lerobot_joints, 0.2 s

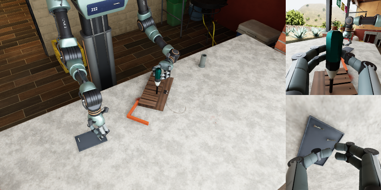R joints 29 9 61 3 -83 -28, 595 -331 48, 12 -8 -99, 91 42 8, 5, tips 0 -12 129, 12 10 131, -12 10 130. L joints -5 11 81 111 -64 -16, 490 109 164, 49 -87 6, -87 -49 1, 27, tips 0 23 145, 12 -21 147, -12 -22 146. Torso joints 781. Base. Camera 1252 -496 964, -59 39 -70, 55 84 0
{"right_j1.pos": 29.2, "right_j2.pos": 8.6, "right_j3.pos": 60.9, "right_j4.pos": 3.4, "right_j5.pos": -83.2, "right_j6.pos": -28.4, "right_grip.pos": 4, "right_thumb_x.pos": 0.0, "right_thumb_y.pos": -11.8, "right_thumb_z.pos": 129.2, "right_index_x.pos": 11.5, "right_index_y.pos": 10.1, "right_index_z.pos": 130.6, "right_middle_x.pos": -11.5, "right_middle_y.pos": 10.1, "right_middle_z.pos": 130.3, "left_j1.pos": -4.7, "left_j2.pos": 10.7, "left_j3.pos": 81.1, "left_j4.pos": 111.5, "left_j5.pos": -63.8, "left_j6.pos": -16.4, "left_grip.pos": 22, "left_thumb_x.pos": 0.0, "left_thumb_y.pos": 22.9, "left_thumb_z.pos": 144.9, "left_index_x.pos": 11.5, "left_index_y.pos": -21.2, "left_index_z.pos": 146.7, "left_middle_x.pos": -11.5, "left_middle_y.pos": -21.5, "left_middle_z.pos": 145.9, "t1.pos": 780.8, "forward.pos": 0.0, "left.pos": 0.0, "turn_left.pos": 0.0}

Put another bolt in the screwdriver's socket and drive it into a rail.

{"right_j1.pos": 29.3, "right_j2.pos": 8.5, "right_j3.pos": 60.8, "right_j4.pos": 3.4, "right_j5.pos": -83.1, "right_j6.pos": -28.5, "right_grip.pos": 4, "right_thumb_x.pos": 0.0, "right_thumb_y.pos": -12.2, "right_thumb_z.pos": 129.6, "right_index_x.pos": 11.5, "right_index_y.pos": 10.5, "right_index_z.pos": 131.0, "right_middle_x.pos": -11.5, "right_middle_y.pos": 10.7, "right_middle_z.pos": 130.8, "left_j1.pos": -4.8, "left_j2.pos": 10.8, "left_j3.pos": 80.6, "left_j4.pos": 111.2, "left_j5.pos": -63.7, "left_j6.pos": -16.5, "left_grip.pos": 10, "left_thumb_x.pos": 0.0, "left_thumb_y.pos": -4.6, "left_thumb_z.pos": 132.7, "left_index_x.pos": 11.5, "left_index_y.pos": 2.1, "left_index_z.pos": 137.5, "left_middle_x.pos": -11.5, "left_middle_y.pos": -0.3, "left_middle_z.pos": 137.8, "t1.pos": 780.5, "forward.pos": 0.0, "left.pos": 0.0, "turn_left.pos": 0.0}
